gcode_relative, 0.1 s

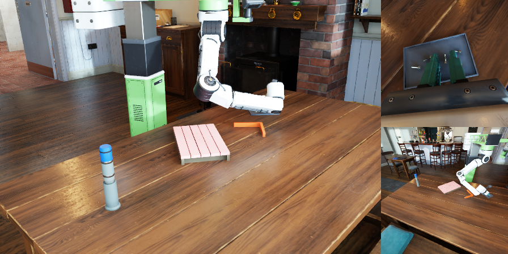R 601 65 27, -31 72 -61, 92 40 0, 21. Base. Camera 1016 -1699 625, -41 84 -36, 90 43 -3

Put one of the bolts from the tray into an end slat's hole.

G91 G1 X0.0 Y0.6 Z-1.7 A0.5 B-0.1 C0.1 S12.2
